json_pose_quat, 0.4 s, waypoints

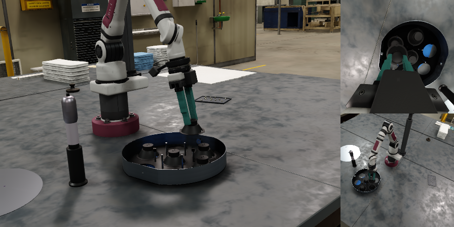R 396 -1 118, 19 7 -98, 30 -96 -1, 30. Camera 1169 -741 435, -73 63 -27, 66 75 -5
{"arm": {"position": [0.396, -0.001, 0.118], "rotation": [0.020, -0.984, -0.148, -0.100], "gripper": 0.030}}

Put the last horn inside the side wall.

{"arm": {"position": [0.447, -0.116, 0.113], "rotation": [0.004, -0.993, -0.060, -0.101], "gripper": 0.000}}
